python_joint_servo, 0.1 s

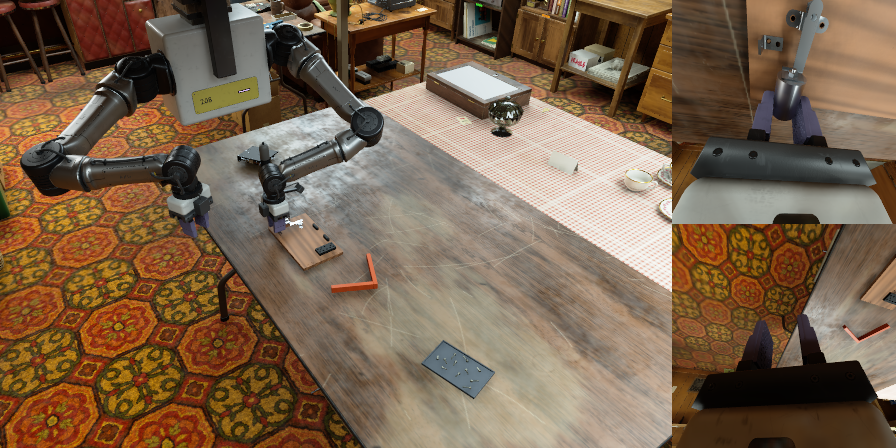R joints 71 54 -73 112 81 -95 29, 481 -270 282, 0 0 -100, -45 89 0, 33. L joints 62 19 -111 113 53 -75 13, 303 21 43, -1 -1 -100, 100 -1 0, 26. Torso joints 722. Base. Camera 1541 -513 1083, -67 41 -62, 54 84 -2
right.servo_j([1.247, 0.947, -1.281, 1.955, 1.412, -1.667, 0.509])
right.gripper.move(0.033)
left.servo_j([1.079, 0.333, -1.942, 1.967, 0.918, -1.302, 0.234])
left.gripper.move(0.026)
torso.move(0.722)
base.move(0.000, 0.000, 0.000)

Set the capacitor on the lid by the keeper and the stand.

left.servo_j([1.068, 0.331, -1.947, 1.950, 0.908, -1.292, 0.228])
left.gripper.move(0.000)
